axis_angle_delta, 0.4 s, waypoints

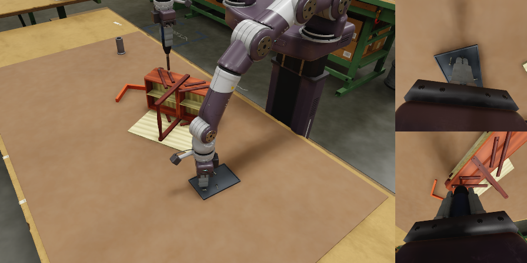R 374 -242 310, 0 0 -100, 18 98 0, 34. L 527 193 16, -1 1 -100, -50 -87 0, 2. Base. Camera 944 729 802, -45 -62 -64, -80 59 0

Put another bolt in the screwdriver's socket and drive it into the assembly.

right position: 1.5 4.1 1.7; rotation: -0.05 -0.77 0.64 11.9; gripper: 0.0
left position: -0.1 0.0 2.0; rotation: 0.04 -0.07 -1.00 0.5; gripper: 0.0
